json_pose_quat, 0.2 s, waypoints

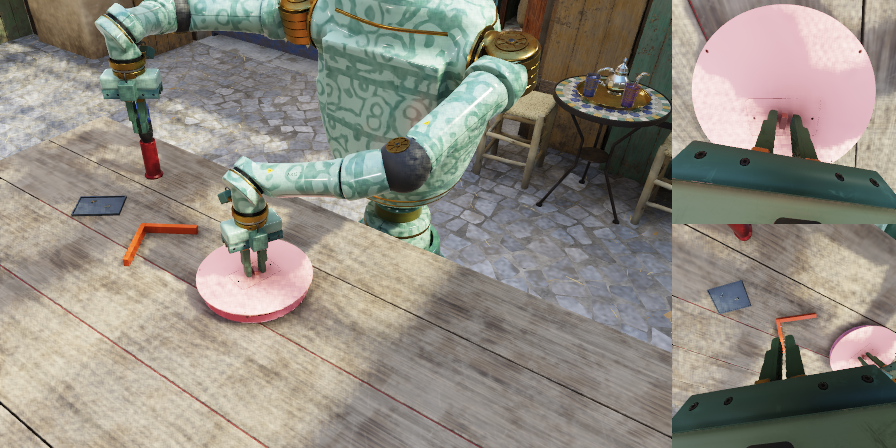R 437 -406 252, 0 0 -100, -61 79 0, 7. L 474 -70 50, 1 0 -100, -89 45 -1, 20. Base. Camera 1130 576 836, -66 -45 -60, -57 82 1
{"right": {"position": [0.437, -0.406, 0.252], "rotation": [0.002, -0.320, 0.947, 0.001], "gripper": 0.007}, "left": {"position": [0.474, -0.070, 0.050], "rotation": [0.002, -0.525, 0.851, -0.004], "gripper": 0.020}, "base": [0.000, 0.000, 0.000]}

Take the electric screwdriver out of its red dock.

{"right": {"gripper": 0.008}, "left": {"position": [0.474, -0.071, 0.055], "rotation": [0.003, -0.525, 0.851, -0.005]}}
